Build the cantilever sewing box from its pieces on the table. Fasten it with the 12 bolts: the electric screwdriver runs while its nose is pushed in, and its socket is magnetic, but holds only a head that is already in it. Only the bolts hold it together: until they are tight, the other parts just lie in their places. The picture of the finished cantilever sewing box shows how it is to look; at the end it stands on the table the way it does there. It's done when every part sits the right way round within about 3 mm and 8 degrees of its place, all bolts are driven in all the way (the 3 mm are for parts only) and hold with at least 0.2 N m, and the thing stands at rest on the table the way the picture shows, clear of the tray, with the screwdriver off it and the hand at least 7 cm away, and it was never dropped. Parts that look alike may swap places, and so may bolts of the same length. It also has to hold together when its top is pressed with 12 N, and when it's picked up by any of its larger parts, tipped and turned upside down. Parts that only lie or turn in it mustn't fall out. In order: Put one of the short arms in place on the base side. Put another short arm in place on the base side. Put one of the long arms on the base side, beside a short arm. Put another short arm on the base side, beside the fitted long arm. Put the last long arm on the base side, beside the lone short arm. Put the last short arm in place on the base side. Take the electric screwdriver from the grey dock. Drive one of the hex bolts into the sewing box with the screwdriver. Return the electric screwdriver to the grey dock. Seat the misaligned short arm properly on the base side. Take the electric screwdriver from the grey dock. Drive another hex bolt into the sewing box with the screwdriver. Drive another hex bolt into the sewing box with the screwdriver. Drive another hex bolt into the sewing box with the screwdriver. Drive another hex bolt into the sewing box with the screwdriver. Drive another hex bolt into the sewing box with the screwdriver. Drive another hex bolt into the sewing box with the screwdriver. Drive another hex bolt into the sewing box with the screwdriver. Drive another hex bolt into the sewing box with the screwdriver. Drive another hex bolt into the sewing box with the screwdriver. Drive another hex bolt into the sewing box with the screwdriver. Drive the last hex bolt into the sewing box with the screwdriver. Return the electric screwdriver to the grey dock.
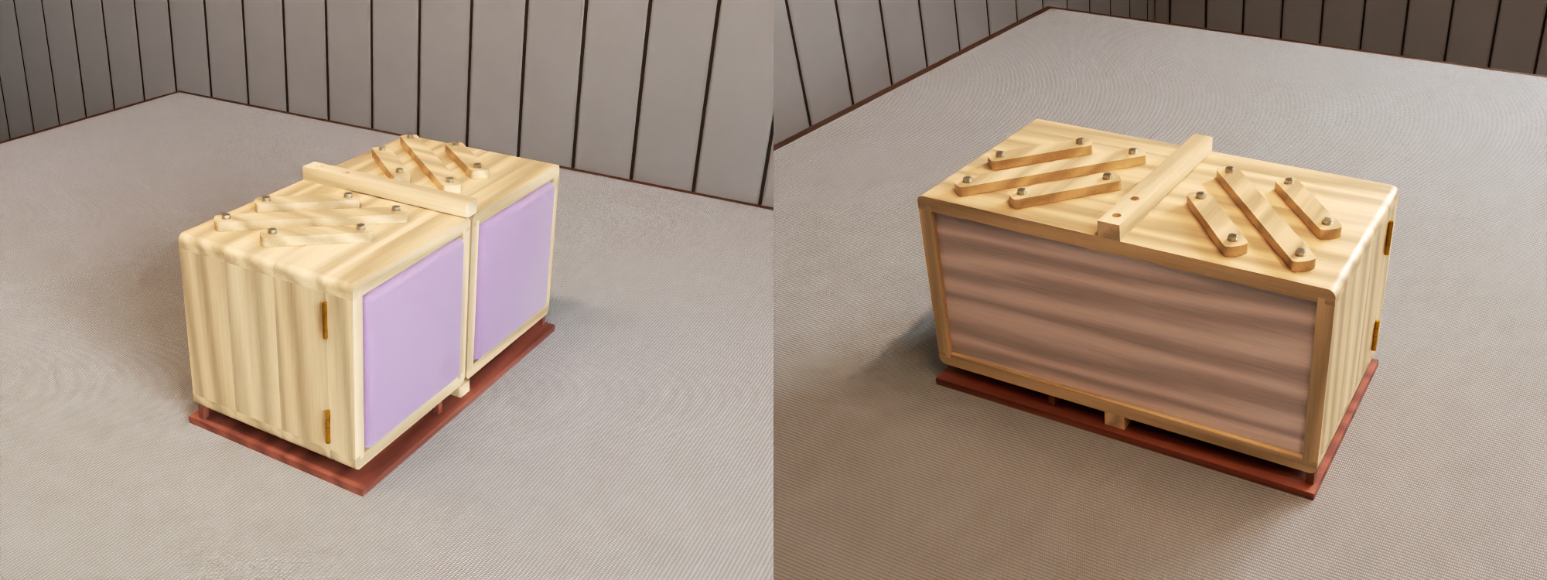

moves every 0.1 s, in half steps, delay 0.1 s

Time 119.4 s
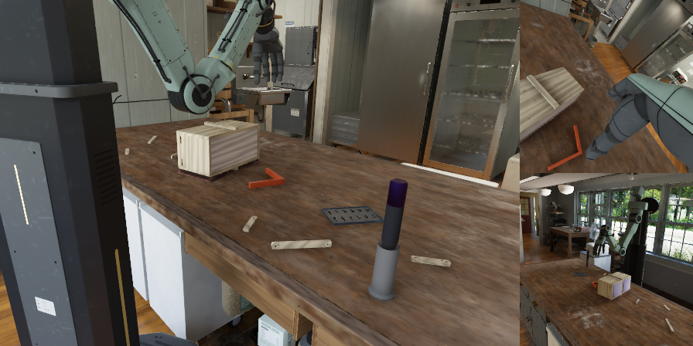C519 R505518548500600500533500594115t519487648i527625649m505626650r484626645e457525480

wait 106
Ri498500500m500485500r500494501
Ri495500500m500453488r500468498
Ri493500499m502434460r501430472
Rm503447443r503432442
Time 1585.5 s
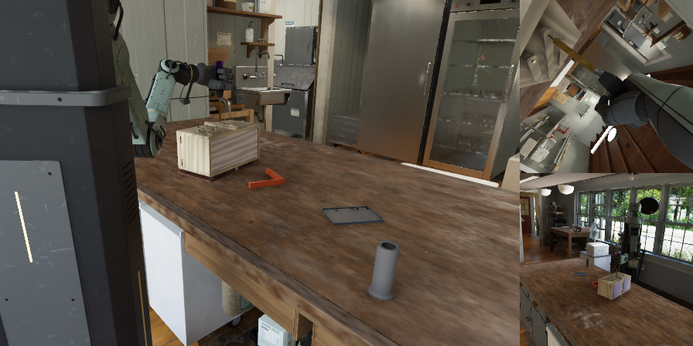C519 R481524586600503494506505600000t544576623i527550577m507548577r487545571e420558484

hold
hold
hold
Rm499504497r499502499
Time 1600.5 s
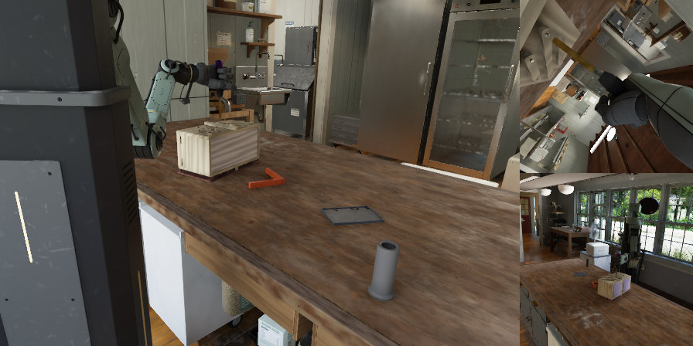C519 R481523586600502494506505600000t544576623i527550577m507548577r487545571e420559484

hold
hold
Rm501504497
R500498500
hold
hold
Rr499501498
hold
Rm499504496
hold
hold
hold
Rr500502498
hold
hold
hold
Rr500502498
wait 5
Rm501505497r501501498
hold
hold
hold
hold
Rr499502498
Rm499504496
hold
hold
hold
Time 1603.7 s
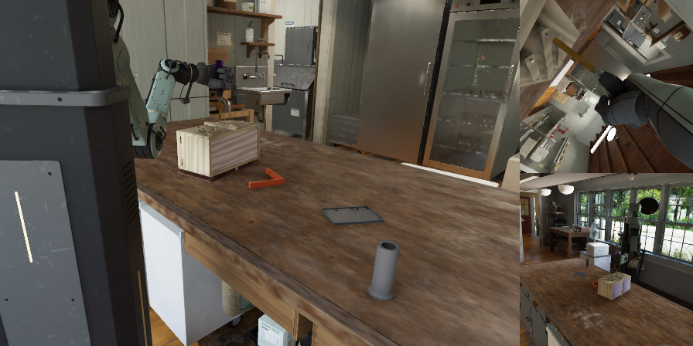C519 R481523586600502494506505600000t544576623i527550577m507549577r487545571e420559485

hold
hold
hold
hold
hold
hold
Rm500505497
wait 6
Rm500504496
R501496498
R514476485500504504500
R532454468499508509500
R549446455500512514500
R562452447499516516500
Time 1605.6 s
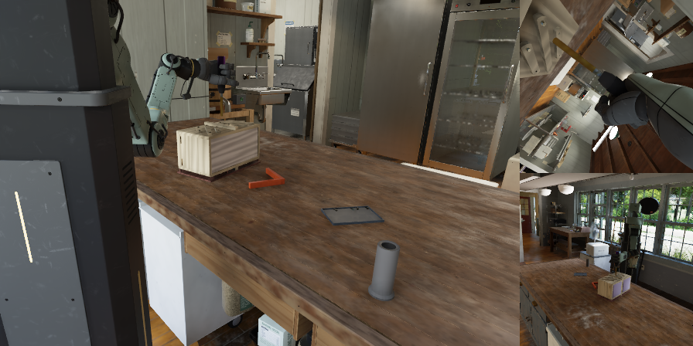C519 R484518582600505491508506599000t544576623i527550577m507548577r487545571e422557486

R567468442499518516500
R569488439500520519500r500501498
R570502433500522519500
R571508428501522517500
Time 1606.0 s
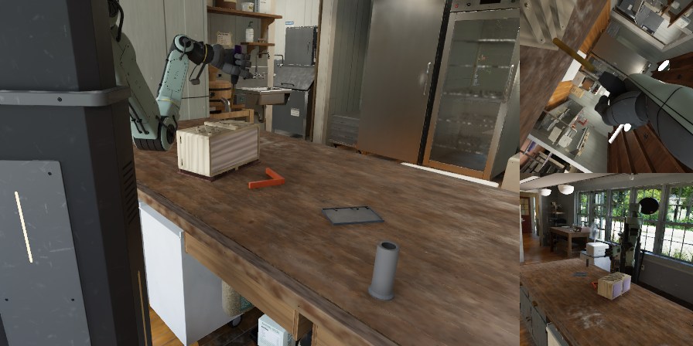C519 R499512569596517479520508598000t544576623i527550577m507548577r487545571e429554490

R568514429503522518500
R563520429503522518500
R561524429503522518500
R561526429503522518500
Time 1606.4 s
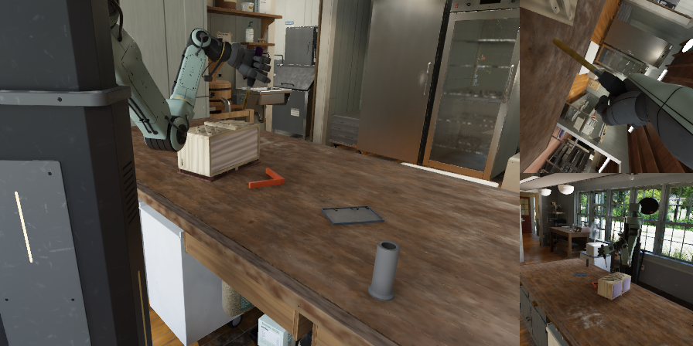C519 R514516553588529464535510593000t544576623i527550577m507548577r487545571e437554488

R562526428503522518500
R560528427504520517500
R557530424504522517500
R555532423504522517500
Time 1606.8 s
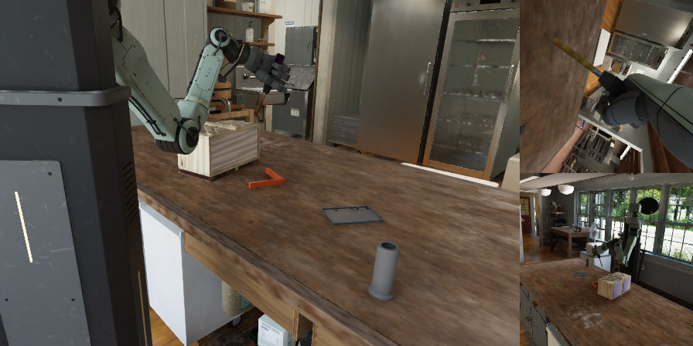C519 R527523536577541451548514587000t544576623i527550577m507548577r487545571e446554484

R554534425504522517500
R551534426504522517500
R549536425507522516500
R546540423507522516500
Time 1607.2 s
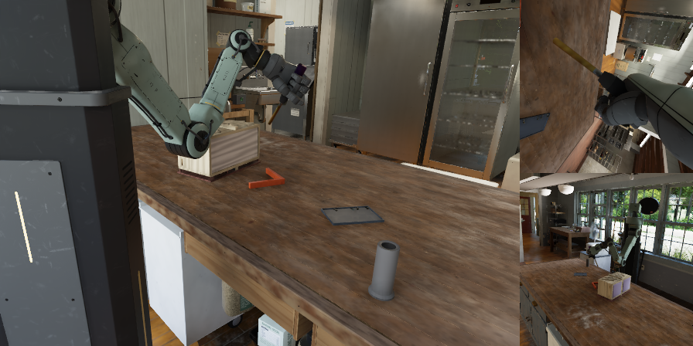C519 R539532518562550440560518578000t544576623i527550577m507548577r487545571e455555478

R544542422507524516500
R545542424507524516500
R543542423507522516500
R543544423508522514500r500502498
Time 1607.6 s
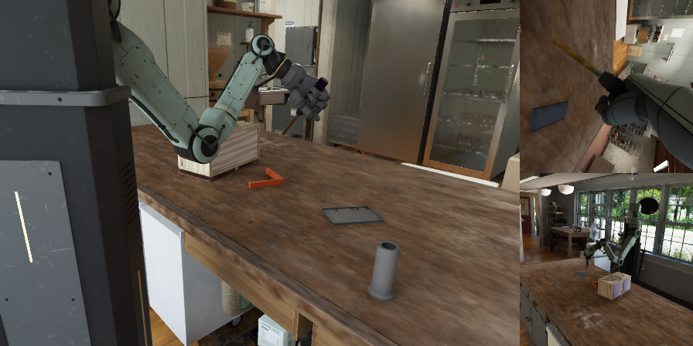C519 R548542501544559433571523567000t544576623i527550577m507548577r487545571e462556471

R541546422508524514500m501505497
R540548424508524514500
R539548423508524514500
R538548420508526514500
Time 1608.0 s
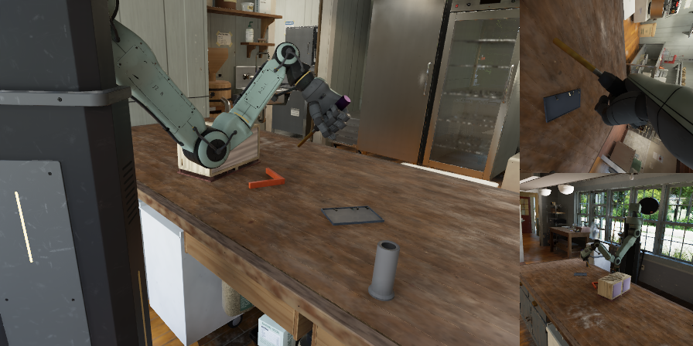C519 R557553483525566429579528554000t544576623i527550577m508549577r487545571e469556463

R535550421509526515500
R534552422509524515500m500505496
R534554422509526513500
R533554424510526514500m499504496
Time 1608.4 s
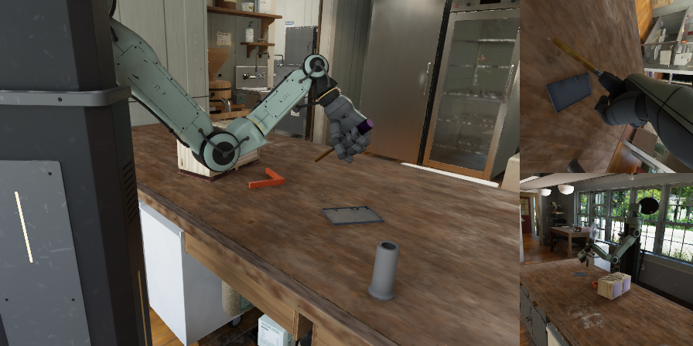C519 R564565465502572430585536539000t544576623i527550577m508549577r487545571e476555455

R529554426510526514500
R528554425511528512500
R526558424511528512500
R523562425511528512500
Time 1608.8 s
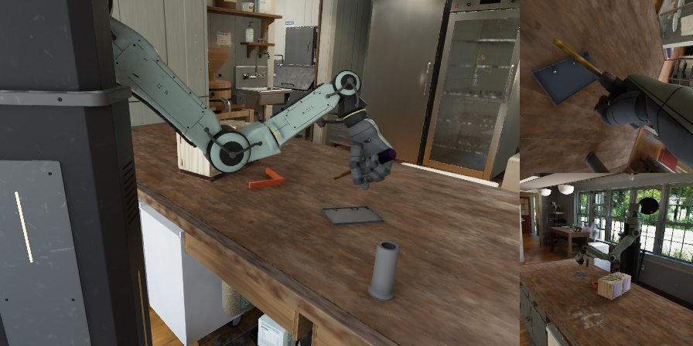C519 R570578448479575437587543523000t544576623i527550577m507548577r487545571e483553446

R520564437511524509500
R517560454508518505500
R509548475505510503500
R501532494503502499500
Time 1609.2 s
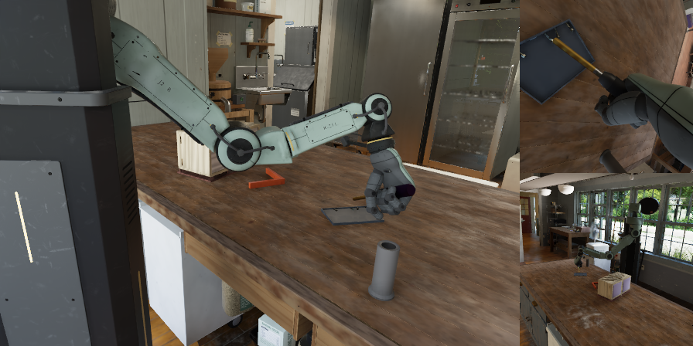C519 R574593435461576448586550509000t544576623i527550577m507548577r487545571e490549439

R500514504r500501499
hold
hold
R500498500502500497500
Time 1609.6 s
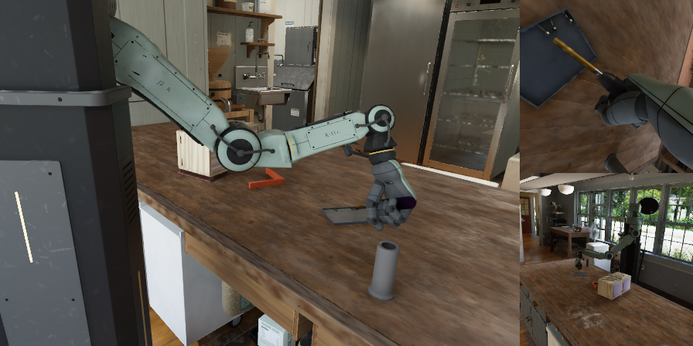C519 R574597434461576449586550509000t544576623i527550577m507548577r487545571e489549438

hold
hold
Rr499501498
hold
hold
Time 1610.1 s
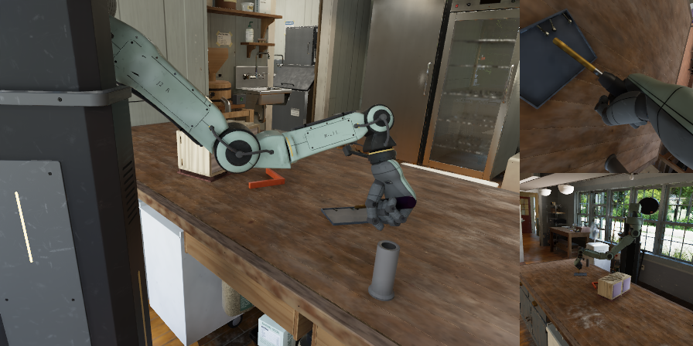C519 R574597434461577449587549509000t544576623i527550577m507548577r486545571e489550438

hold
Rm500504497
Rr500501498
hold
hold
Rr501501499
hold
hold
hold
hold
hold
hold
hold
Rr499501498
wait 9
Rr501501498
hold
hold
Rm501504497
hold
hold
Rm500504497r499502498
hold
hold
R499500502
R500502504502500501500m499504497r500501499
R499506509501502503500
R497510512500504504500
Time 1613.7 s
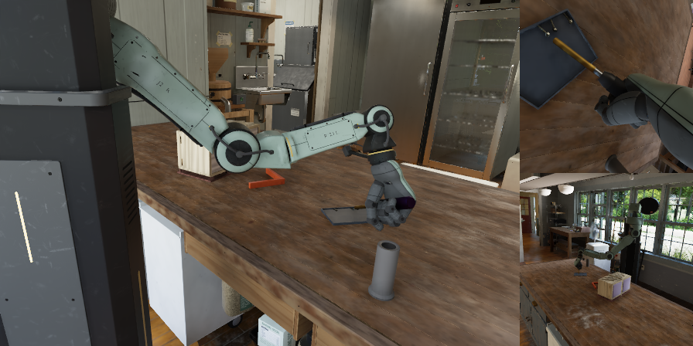C519 R574598434461577449586550509000t544576623i527550577m507549577r486545571e489550438

R498510511
R500506504
R500502500503500499500
hold
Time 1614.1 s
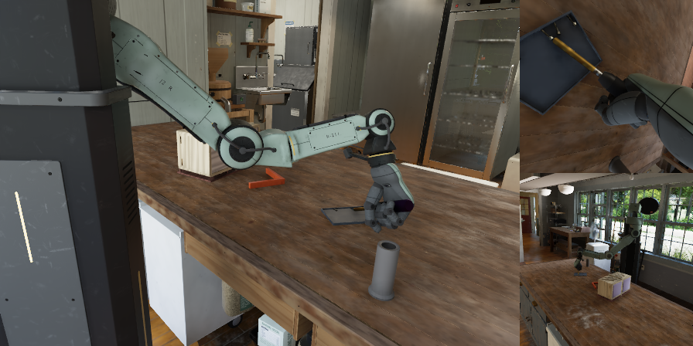C519 R573600436458576449585552507000t544576623i527550577m507549577r487545571e490548439

R500498500
Rr500501498
hold
Rm500503496
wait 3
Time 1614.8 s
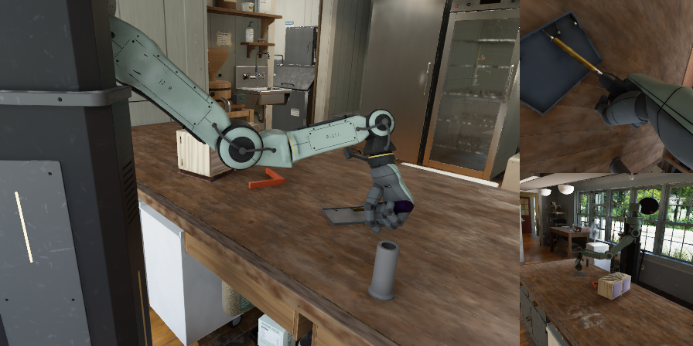C519 R573600436458576450585552507000t544576623i527550577m507548577r487545571e490548439

hold
hold
Rm500504497
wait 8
Rm501504497
hold
hold
hold
hold
Rm500503497
Rm499503497
hold
hold
hold
hold
Rr500501499
hold
hold
hold
hold
hold
hold
R507496500500496500500
R514496500500490500500
R511496502501492498500
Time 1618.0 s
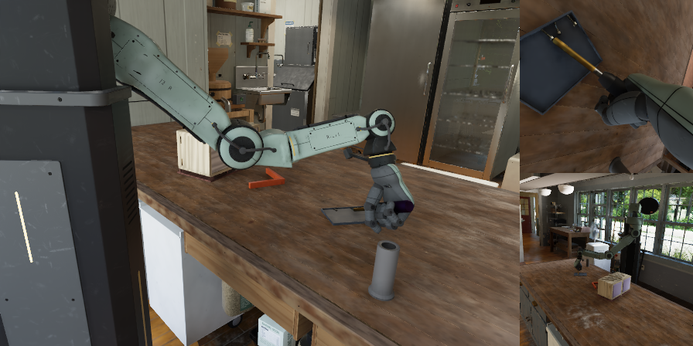C519 R574600436458576449585552508000t544576623i527550577m507548577r487545571e491548439

hold
R498498503
R497498505m500504498
hold
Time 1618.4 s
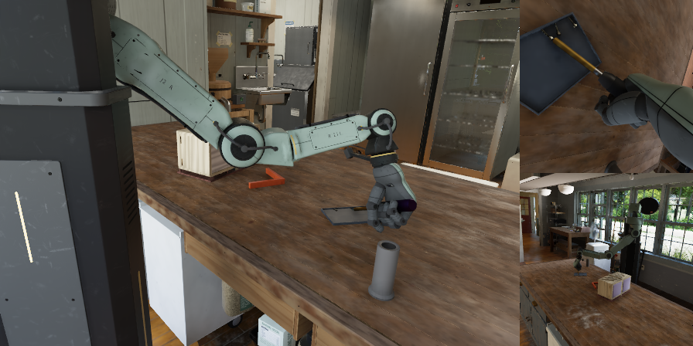C519 R575600437461576448585552511000t544576623i527550577m507548577r487545571e491547439

R498498503
R498500503
R498502503r500501498
hold
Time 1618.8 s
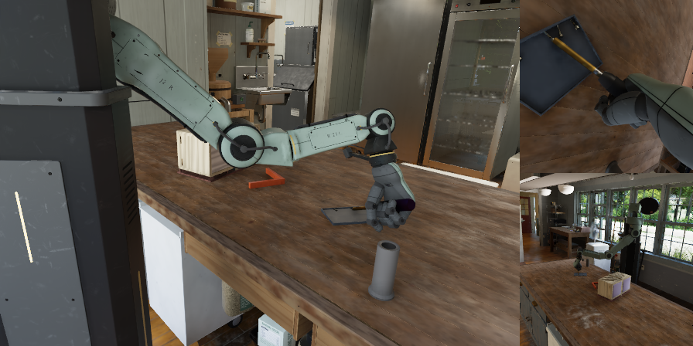C519 R575600437461576448585552511000t544576623i527550577m507549578r487545571e491547440

R499502502m500503497
R501500498
R503496495499500502500
R500494496499502506500
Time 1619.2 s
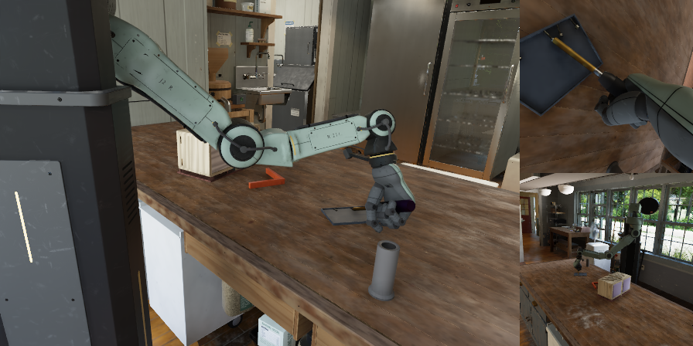C519 R575601437460576448585552512000t544576623i527550577m507548577r487545571e491547439

R496494495498506511500
R496494500497506512500
R493494503498506511500
R494496506500504507500
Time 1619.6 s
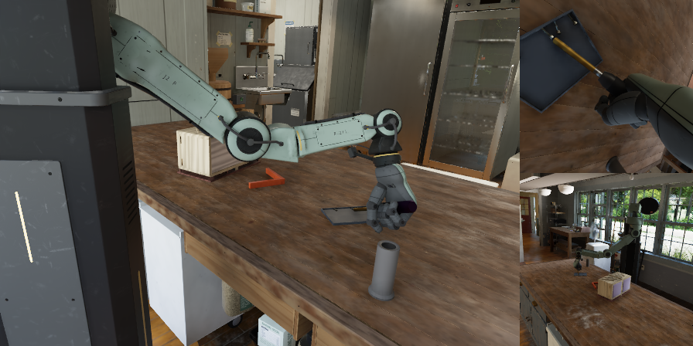C519 R574600436453571448581558508000t544576623i527550577m507548577r487545571e495543440

R497498505
R500500504
R499502502
R499502502m501503497
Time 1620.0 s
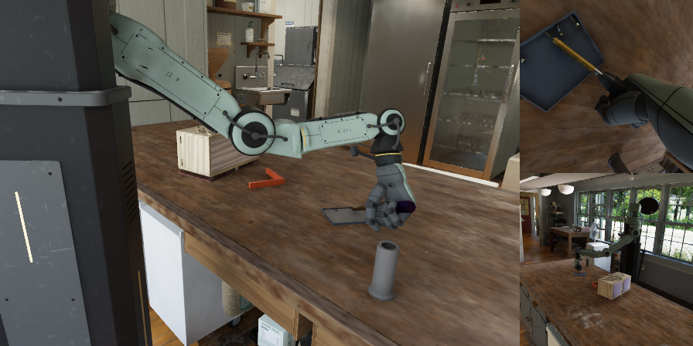C519 R573600437450570449579561506000t544576623i527550577m507548577r487545571e497540441

R498502503
R498500503
R499496502
R502494501m500503497
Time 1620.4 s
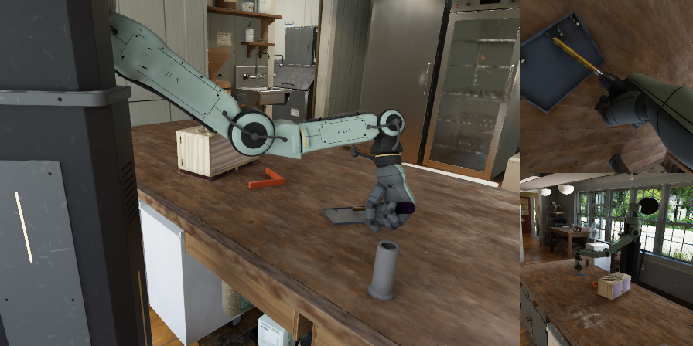C519 R573600437450570449579561506000t544576623i527550577m508548577r487545571e497541441

R503492499
R502490497m499503497
R503490492
R504492490
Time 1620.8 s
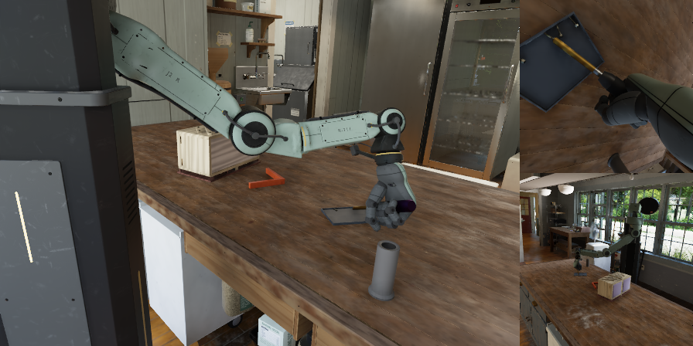C519 R573599437450570449579561506000t544576623i527550577m507548577r487545571e497540441

R503492492
R501492491r500502498
R503492492
R500494496
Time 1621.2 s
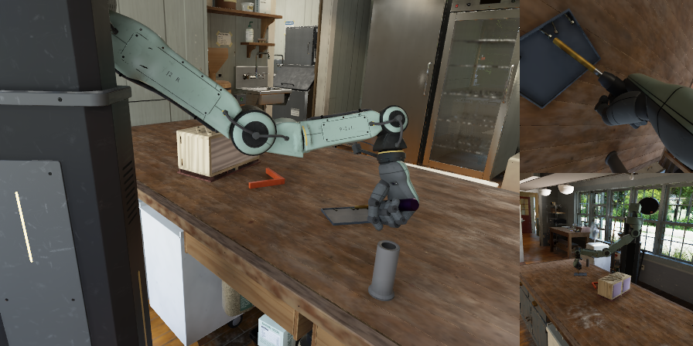C519 R574597435450570449579561506000t544576623i527550577m507548577r487545571e497540440

R501496498
R500498500
hold
hold
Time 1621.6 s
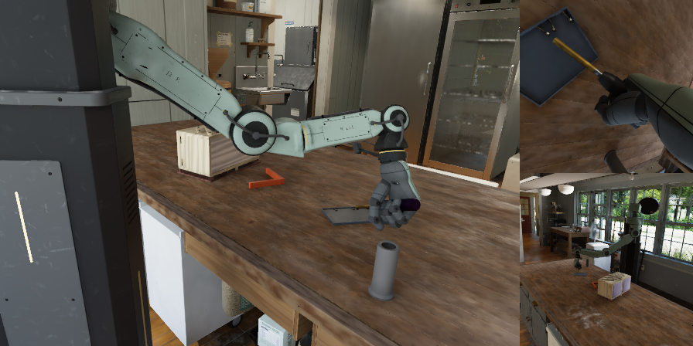C519 R574597434450570449579561506000t544576623i527550577m507548577r487545571e497540439

hold
hold
Rr499501499
hold
hold
hold
hold
hold
Rr500501498
hold
hold
Rm501504497r501501499
hold
hold
hold
hold
hold
Rm499503497
hold
Rr499502498
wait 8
Rr500501498
hold
hold
hold
Rr500501499
hold
hold
Rm501504497
hold
hold
hold
hold
hold
Rm499503497
hold
hold
hold
R501488503498498496500
R501470506491496492500
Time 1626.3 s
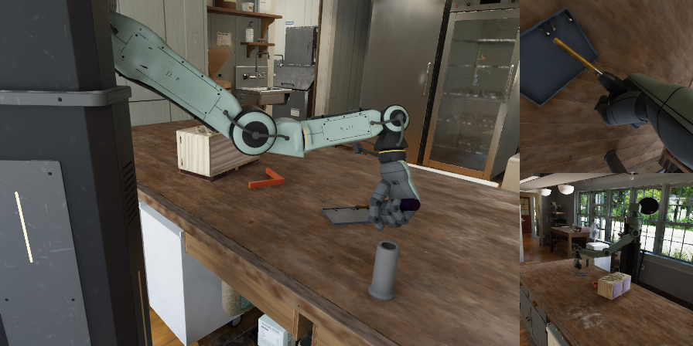C519 R574597434450570449579561506000t544576623i527550577m507548577r487545571e497540440

R503458511483494489500
R505458515476490485500
R507460519473488483500
R506464520471488482500
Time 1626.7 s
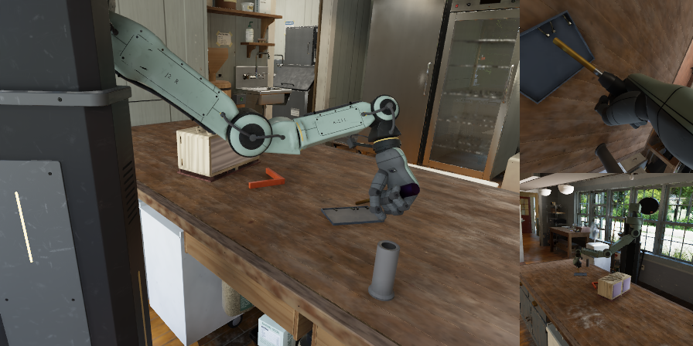C519 R576589436458566438583555503000t544576623i527550577m507548577r487545571e494542444

R505464522471488482500
R503466525473486483500
R500468526474486481500
R500470526474486481500
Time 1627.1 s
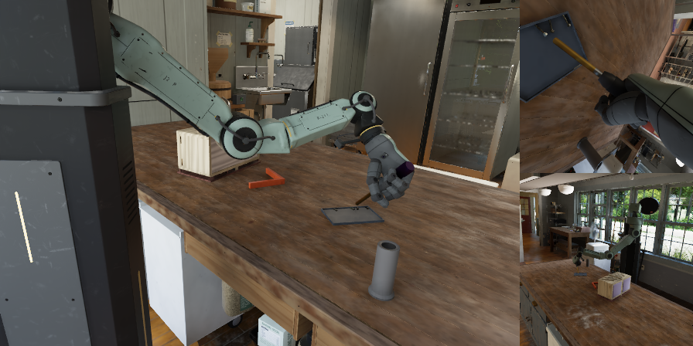C519 R578581440473556421590544501000t544576623i527550577m507548577r487545571e489546451

R497470527474486481500
R495472530474486481500r500501498
R494474532475484480500
R493474531475484480500m501504497
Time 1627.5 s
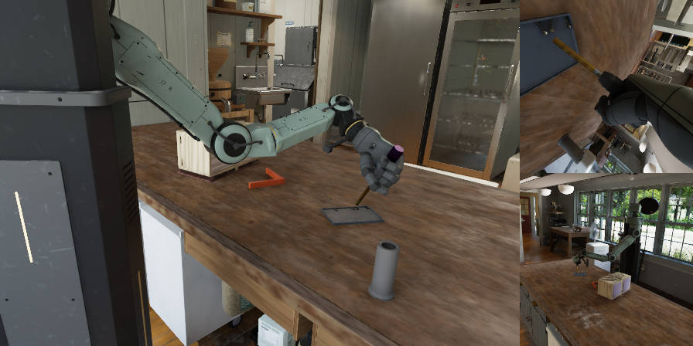C519 R578574446490541410595531503000t544576623i527550577m507548577r487545571e482550455

R490476531477484481500
R489480533477484481500
R486484534476486482500
R486484534475484480500
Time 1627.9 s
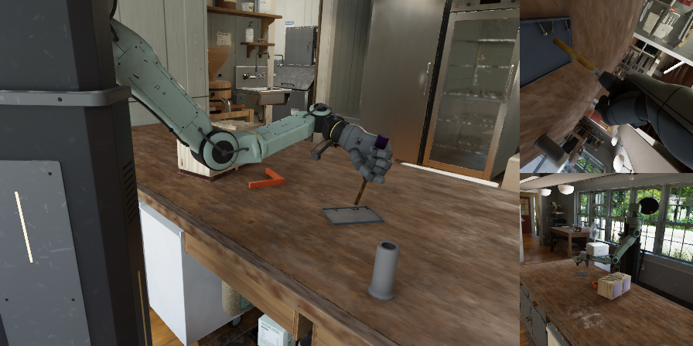C519 R577568453506524403598517511000t544576623i527550577m508548577r487545571e473556458

R485486531478484482500
R487490525483488485500m499504497
R491492518487492490500
R496498507493496496500
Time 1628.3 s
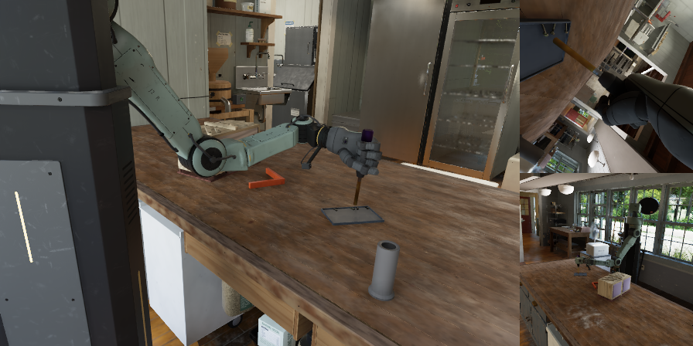C519 R575564460519506402598506520000t544576623i527550577m507548577r487545571e466560458

hold
hold
hold
hold
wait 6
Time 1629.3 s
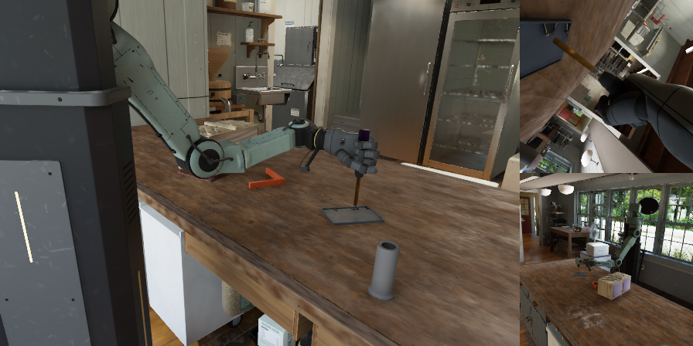C519 R574564461521502402598505521000t544576623i527550577m507548577r487545571e465561458

Rr500502499
hold
hold
hold
hold
Rr500501498
Rm501503497
hold
hold
hold
hold
hold
Rm499504497
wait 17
Rm501503497r499501498
hold
hold
hold
hold
hold
Rm499504498r500501499
hold
hold
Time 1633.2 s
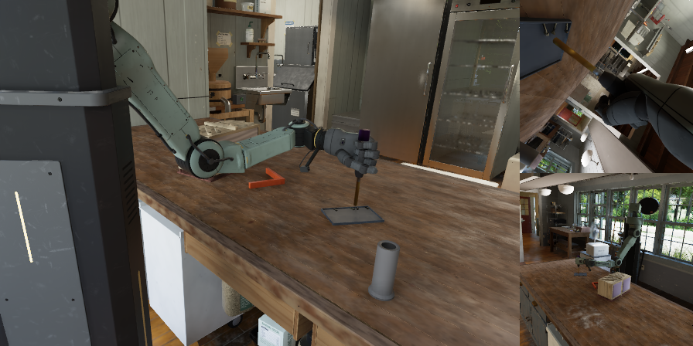C519 R574564461521502402598505521000t544576623i527550577m507548577r486545571e465561458

Rr501501498
Rm500503497
hold
hold
hold
hold
hold
Rr499501499
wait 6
R497500501
R497502501
R497506501
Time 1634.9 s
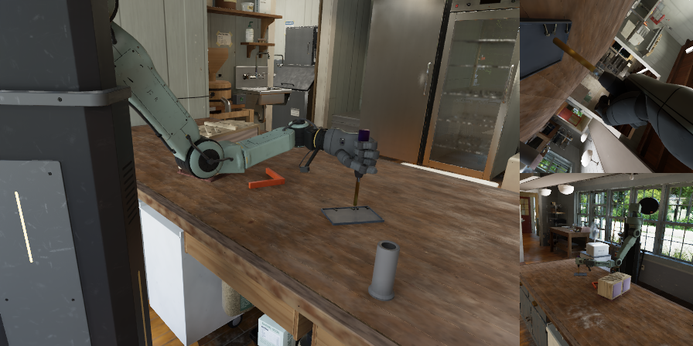C519 R574564461521502402598505521000t544576623i527550577m507548577r486545571e465561458

R496510502
R496510502r501501498
R497506501
R500504500
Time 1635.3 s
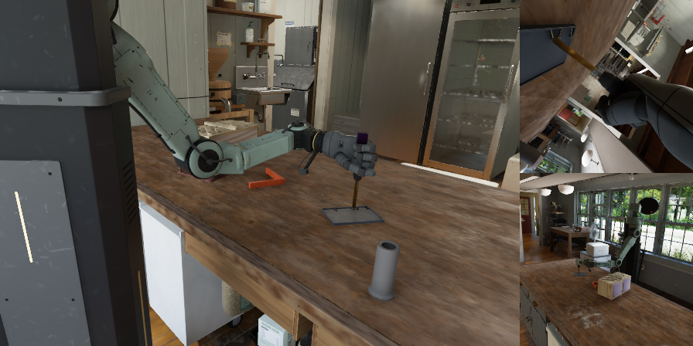C519 R573566461521502402598505521000t544576623i527550577m507548577r487545571e464561458

R500504500
R498502499
R498504499
R500502500502500501500r499501499
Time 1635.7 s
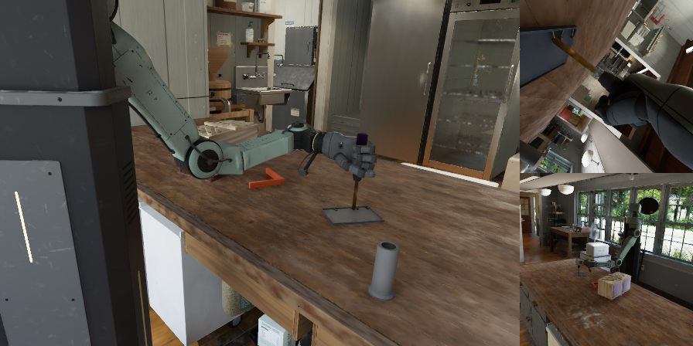C519 R573567461521502402598505521000t544576623i527550577m507548577r487545571e464561458

R500502500
hold
hold
hold
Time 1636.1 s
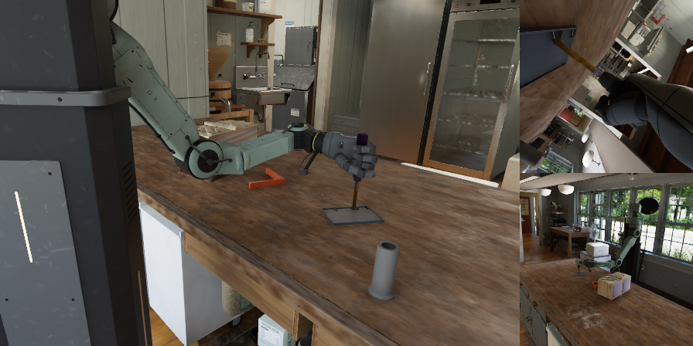C519 R573567461521503402598505521000t544576623i527550577m507548577r486545571e464561458

Rm501503497
hold
hold
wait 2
Rm500503497
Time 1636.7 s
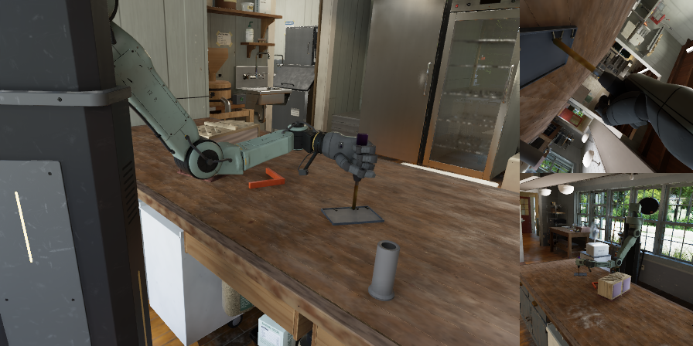C519 R573567461521503402598505521000t544576623i527550577m508548577r486545571e464561458

hold
hold
Rm499504497
Rr501501499
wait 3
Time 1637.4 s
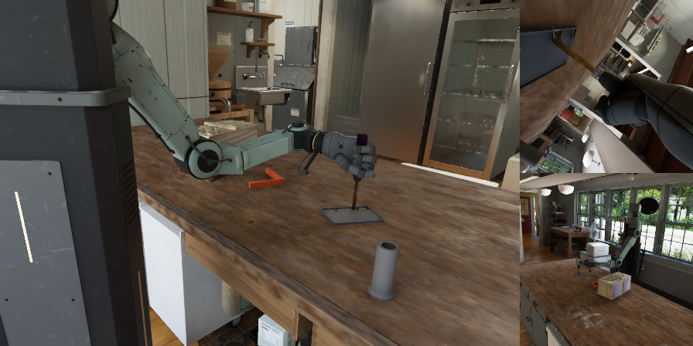C519 R573567461521503402598505521000t544576623i527550577m507548577r487545571e464561458

hold
hold
Rr499501498
hold
hold
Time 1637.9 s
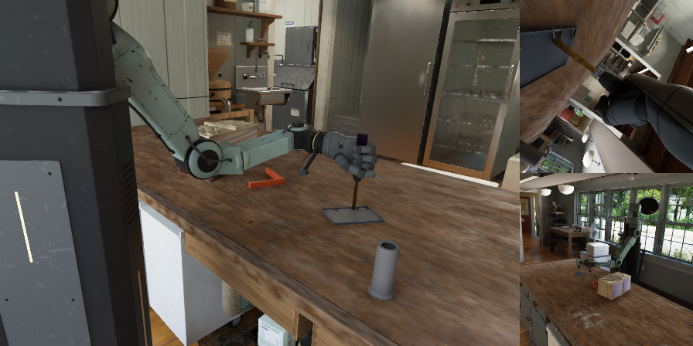C519 R573567461521503402598505521000t544576623i527550577m507548577r486545571e464561458

hold
hold
Rr500502499
Rm501504497
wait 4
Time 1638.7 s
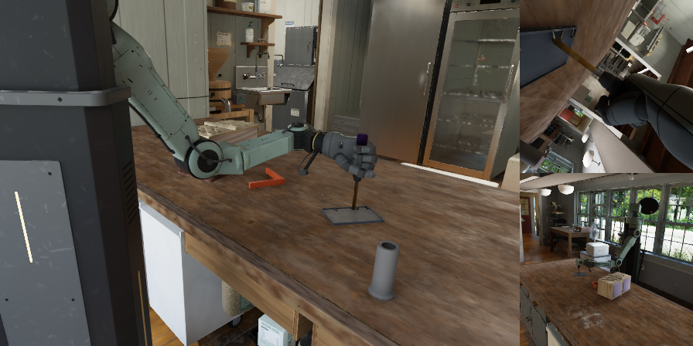C519 R573567461521503402598505521000t544576623i527550577m507548577r487545571e464561458

hold
hold
Rm499503497
hold
hold
hold
Rr500501498
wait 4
R502502501500498500500
R506502499500492500500m501504498
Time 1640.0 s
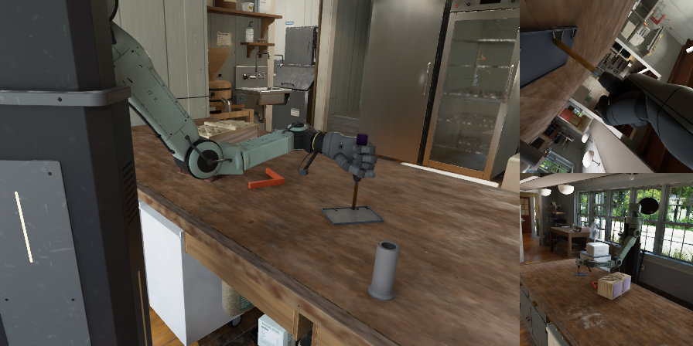C519 R573567461521503402598505521000t544576623i527550577m507548577r487545570e464561458

R504500498r500501499
R498500499500502500500
R494500501500510500500
R493500503500514500500
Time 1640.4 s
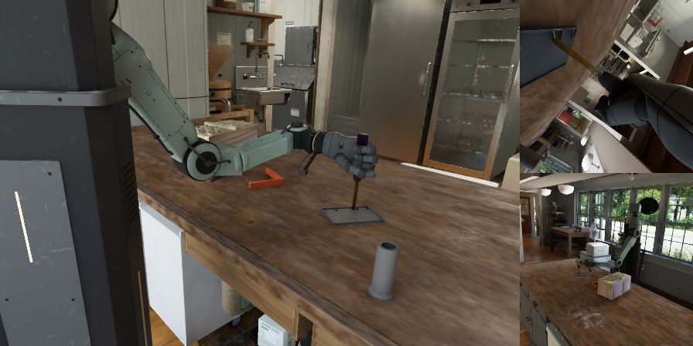C519 R574567461522504403597505523000t544576623i527550577m507549578r487545571e464562457

R492500502500518500500
R492500502500520500500
R492500502500520500500m499503497
R491500504500520500500
